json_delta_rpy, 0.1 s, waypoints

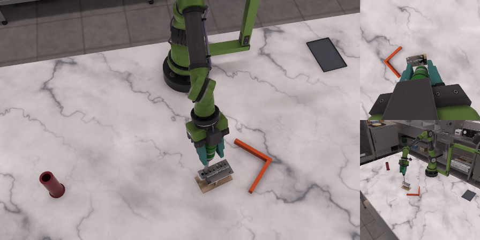R 427 -24 203, 33 9 -94, 25 -97 -1, 39. Camera 816 -187 1096, -49 10 -86, 20 98 0

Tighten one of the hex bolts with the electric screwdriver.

{"arm": {"position": {"x": -0.5, "y": -0.7, "z": -8.6}, "rotation": {"roll": 0.0, "pitch": 0.1, "yaw": -0.4}, "grip": 0.02}}
